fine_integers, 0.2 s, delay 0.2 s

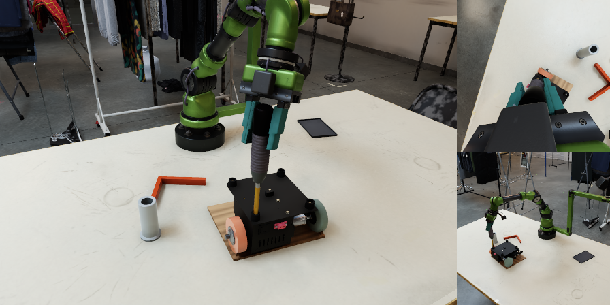R 538 -115 276, 19 -29 -94, -86 -52 -1, 38. Camera 999 -427 557, -77 42 -49, 47 88 2
53841,-11546,27597,25619,-14481,4676,3821

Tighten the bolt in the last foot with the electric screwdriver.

53862,-11507,27180,25624,-14493,4686,2837
